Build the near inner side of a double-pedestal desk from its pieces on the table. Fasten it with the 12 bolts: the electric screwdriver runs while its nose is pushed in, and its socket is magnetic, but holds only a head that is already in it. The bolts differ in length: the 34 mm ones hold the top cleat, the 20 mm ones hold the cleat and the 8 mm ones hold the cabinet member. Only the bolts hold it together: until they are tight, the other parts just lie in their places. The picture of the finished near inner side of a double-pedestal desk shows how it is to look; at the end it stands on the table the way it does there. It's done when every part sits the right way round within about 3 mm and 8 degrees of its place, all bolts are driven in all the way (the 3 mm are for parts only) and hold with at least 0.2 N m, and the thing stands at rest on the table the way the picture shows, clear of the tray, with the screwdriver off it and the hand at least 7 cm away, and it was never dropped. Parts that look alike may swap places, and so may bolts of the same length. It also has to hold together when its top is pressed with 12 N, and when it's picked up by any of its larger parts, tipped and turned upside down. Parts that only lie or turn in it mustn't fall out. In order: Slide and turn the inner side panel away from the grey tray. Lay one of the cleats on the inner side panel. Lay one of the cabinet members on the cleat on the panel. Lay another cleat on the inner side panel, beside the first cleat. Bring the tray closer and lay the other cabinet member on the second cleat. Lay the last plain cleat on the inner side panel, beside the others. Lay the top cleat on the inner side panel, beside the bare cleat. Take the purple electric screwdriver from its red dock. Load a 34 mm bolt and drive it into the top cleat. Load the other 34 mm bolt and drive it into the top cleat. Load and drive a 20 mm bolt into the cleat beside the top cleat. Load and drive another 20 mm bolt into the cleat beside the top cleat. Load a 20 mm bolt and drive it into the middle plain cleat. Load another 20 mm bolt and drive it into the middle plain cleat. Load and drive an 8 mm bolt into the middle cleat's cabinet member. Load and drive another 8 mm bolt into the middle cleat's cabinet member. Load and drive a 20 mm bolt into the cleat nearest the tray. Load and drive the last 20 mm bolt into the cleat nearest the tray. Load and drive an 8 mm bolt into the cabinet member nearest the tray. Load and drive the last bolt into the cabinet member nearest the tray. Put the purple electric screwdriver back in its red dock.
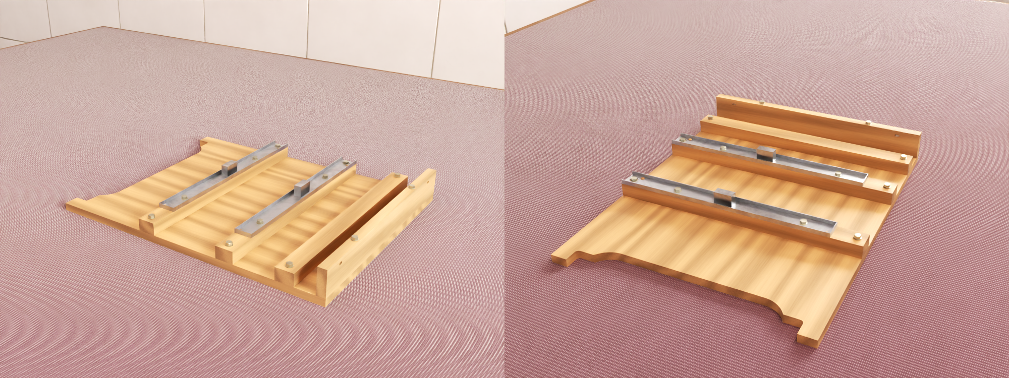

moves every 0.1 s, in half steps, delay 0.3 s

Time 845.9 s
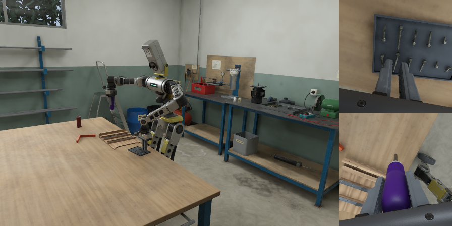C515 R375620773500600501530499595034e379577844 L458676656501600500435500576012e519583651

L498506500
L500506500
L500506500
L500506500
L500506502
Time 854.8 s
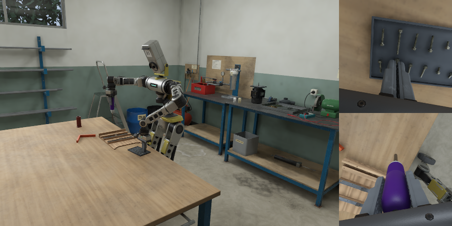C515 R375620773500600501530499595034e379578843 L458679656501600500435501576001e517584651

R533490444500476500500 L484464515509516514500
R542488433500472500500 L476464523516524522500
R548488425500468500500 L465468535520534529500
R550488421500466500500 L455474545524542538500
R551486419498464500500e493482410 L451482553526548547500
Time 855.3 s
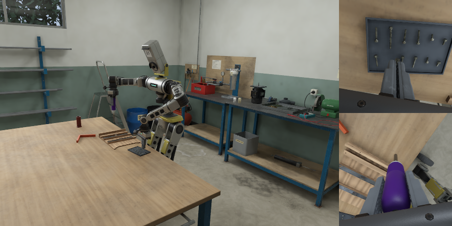C515 R381619762500600501515499599034e376578834 L455672658494600505442492581001e521581651

R551484419498466500500e499466414 L451486555525550553500e517518506
R549484421500466500500 L451484555522548558500
R549488419498466500500 L449480554517544563500
R549494419498466500500 L451484555514542565500
R549490417500466500500 L451482555511538568500
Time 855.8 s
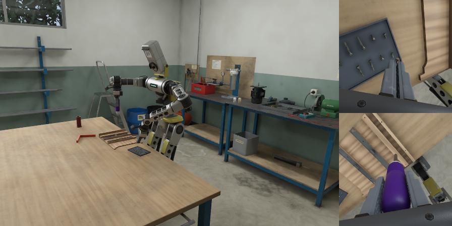C515 R396615739500600501480499598034e374573806 L442665673461584538495457590001e527584653

R549490417500464500500 L451482555509534572500
R549490419498464500500 L449480552506530573500
R546490422498466500500 L452478549504524575500
R545488426500468500500 L457476548504518573500
R542488433500472502500 L464480541502514564500
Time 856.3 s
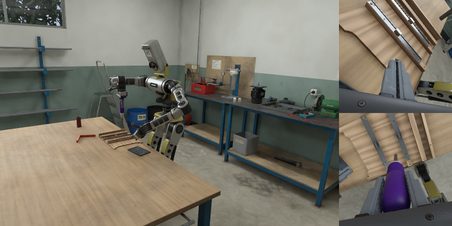C515 R409613717500600501449499586034e382571782 L428661687436545563551464578001e526600657

R533490444498478502500 L470486534500510553500
R521492460498484500500 L478490524499506539500
R514494472498490500500 L486492515501502525500
R509496486498494500500 L494496507499500512500
hold
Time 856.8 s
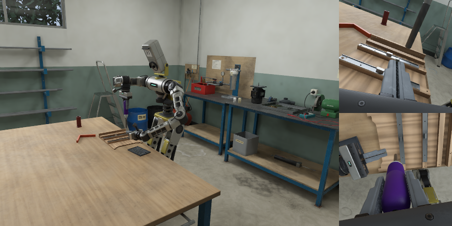C515 R419611700500600501431499572034e392568766 L419656697430507571571496570001e521618666

L500500500500500502500
hold
hold
hold
hold
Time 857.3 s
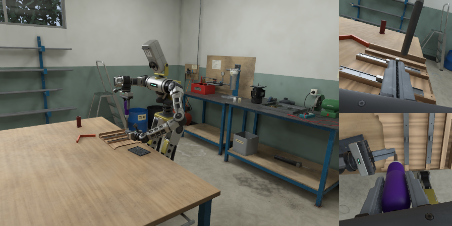C515 R420611699500600500429500570034e394568765 L419655698430503571571500570001e520619667

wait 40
R498498498
R497502493
R496504491
R495506493
R497504495
R498504498
R500502500
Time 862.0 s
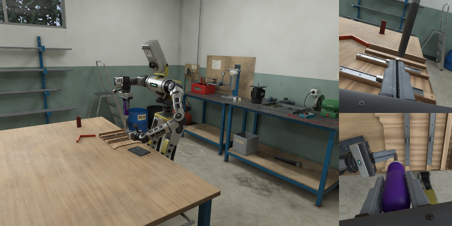C515 R419612697500600500429500570034e394569764 L419655698430503571571500570001e520619667

R502502500
R500502500
R500504500
R500506500
R500506500
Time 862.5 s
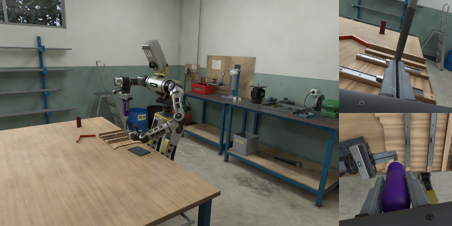C515 R419613697500600500429500570034e394569764 L419655698430503571571500570001e520619667

R500506500
R500506500
R500508500
R500510500
R502510500
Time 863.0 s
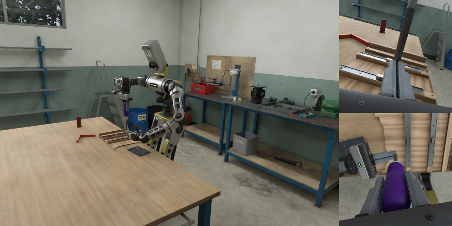C515 R419614697500600500429500570034e394570764 L419656698430504571571500570001e520619667

R502510500
R502508500500500500500
hold
R500502500
R500500500
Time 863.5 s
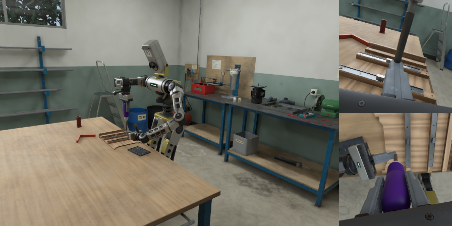C515 R419615697500600500429500570034e394570764 L419656698430504571571500570000e520619667

R500496500
R502492500
hold
L500500500
R500498500
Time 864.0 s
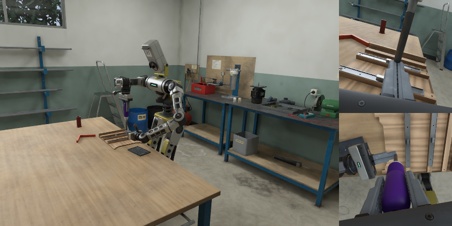C515 R419614697500600500429500570034e395569764 L418655698430503571571500570001e520619667

hold
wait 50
L500502500500500500515
L500502500500500500505
L500500500500500500496
R500498500
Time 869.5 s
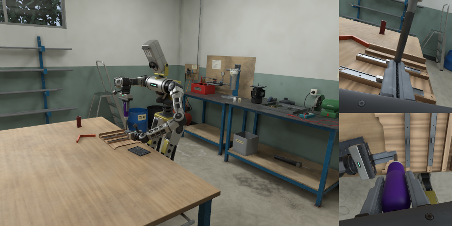C515 R419614697500600500429500570034e395569764 L418655698430503571571500570001e520619667

hold
hold
L500500500500500500503
L502500498
L506500493
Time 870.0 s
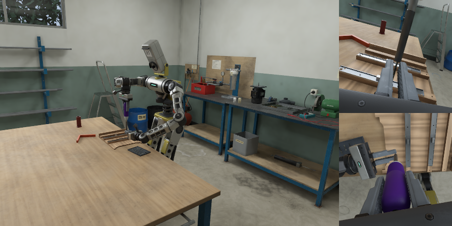C515 R419614697500600500429500570034e395569764 L418656697430503571571500570009e520620667

L510500490
R499498506 L513500489
R495498513 L513500489
R490500524 L506500491498502498500
R485500538 L496502501495502495500
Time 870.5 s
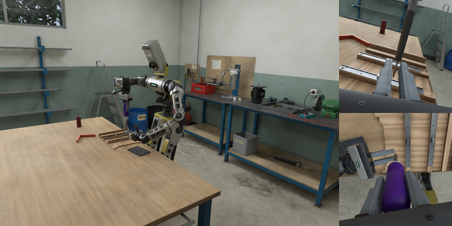C515 R419614697500600500429500570034e394569764 L420656696430503571571500570012e521619667

R480502551 L485504513491502494503
R474502562 L476506525488504491500
R472504570 L465508535485506486494
R470506571 L458510542481506483500
R470508571 L455512545479506483500e451478483
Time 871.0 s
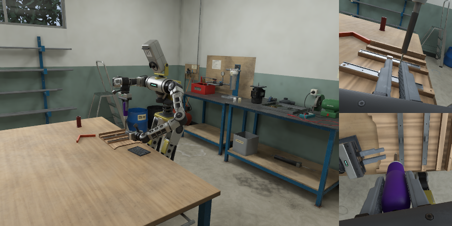C515 R415615706500600500429500570034e386571774 L419656696431509572572500569015e520617665

R468506571 L455510545477506483500
R468506571 L455510543478506481500
R468506571 L455512543478506481500
R466506568 L455512543480506481500
R466506568 L455510543479506483503
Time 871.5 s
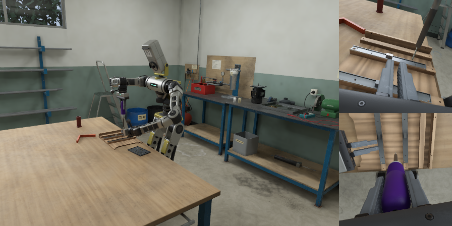C515 R407617725500600500429500570034e377573793 L408659708438532572576501565008e506612662

R468506569 L459512538479506483503
R473506566 L464512533483506486496
R477506556 L472514524486504489500
R482506543 L480514518490502492500
R487506530 L487516511493502494500
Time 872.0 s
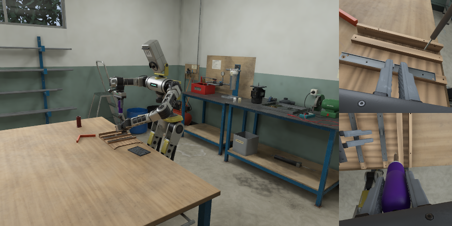C515 R399619742500600500429500570034e374575809 L397662718449552568580500560011e489604661

R494504517 L495518505
R498500508 L500518502
R500498502 L500516500
L502512502
L502508502
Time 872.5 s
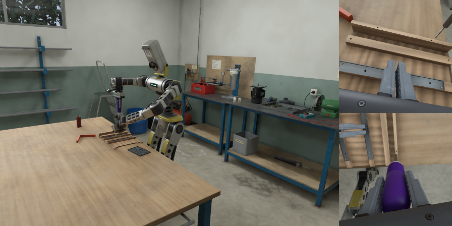C515 R395621752500600500429500570034e374576821 L392666723454561564581500558004e479601665

hold
hold
hold
hold
hold
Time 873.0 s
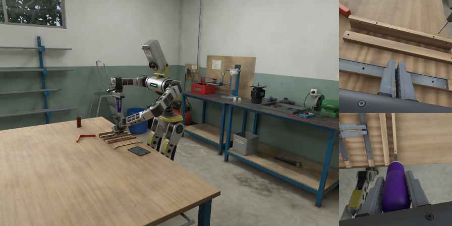C515 R395621753500600500429500570034e374576821 L392669723454561564581500558004e479604666

hold
hold
hold
hold
hold
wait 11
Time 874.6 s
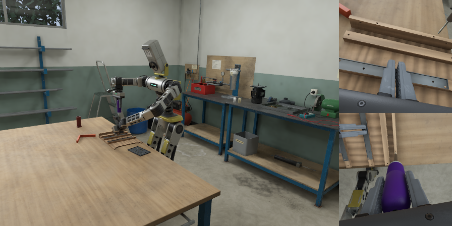C515 R395621753500600500429500570034e374576821 L392669723454561564581500558004e479603666

hold
hold
hold
hold
hold
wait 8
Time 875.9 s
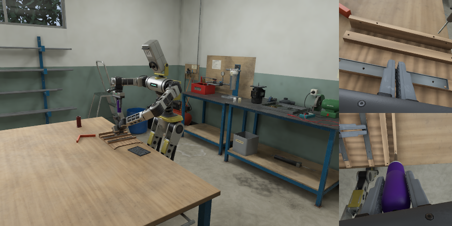C515 R395621753500600500429500570034e374576821 L392669723454561564581500558004e479604666

R498502500
R498506498
R498508498
R498508498
R498506500
R500504500
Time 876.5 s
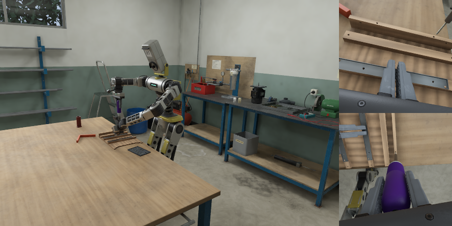C515 R394622752500600500429500570034e374577821 L392669723454561564581500558004e479604666

R500502500
R500502500
R500504500
R500506500
R500506500
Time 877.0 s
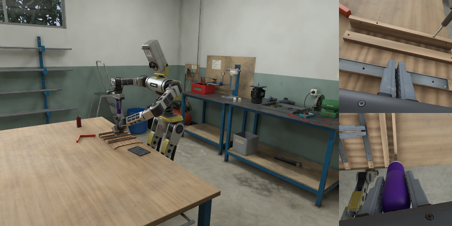C515 R394624752500600500429500570034e374578821 L392669723454561564581500558004e479603666

R500506500
R500508500
R500508500
R500508500
R500508502
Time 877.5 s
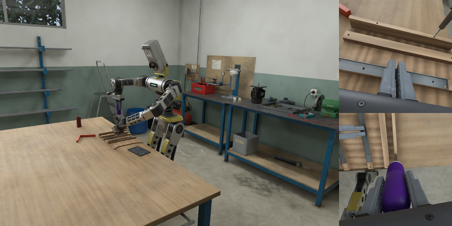C515 R394626752500600500429500570034e374579821 L392669723454561564581500558004e479603666

R500510502
R500508500
R500508500
R500510500
R500510500
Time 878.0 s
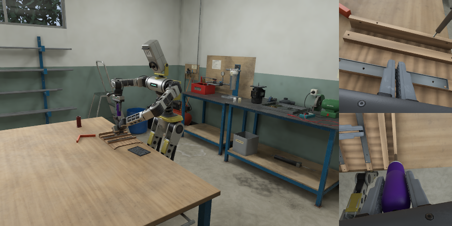C515 R394629752500600500429500570034e374580822 L392669723454561564581500558004e479604666

R500508500
R500498500
hold
hold
hold
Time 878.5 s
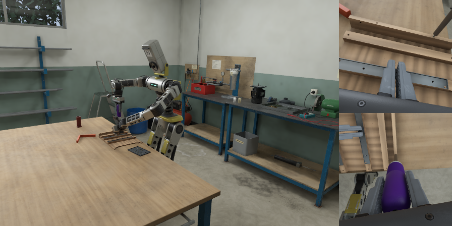C515 R394631752500600500429500570034e374581822 L392669723454561564581500558004e479603666

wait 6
R500502500
R500506500
R500510500
R500512500
R500510500
R500510500
R498510500
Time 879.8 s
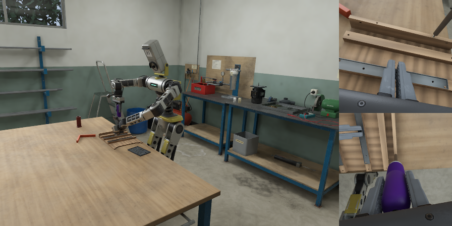C515 R394631752500600500429500570034e374581822 L392669723454561564581500558004e479603666

R498512500
hold
R500512502
hold
hold
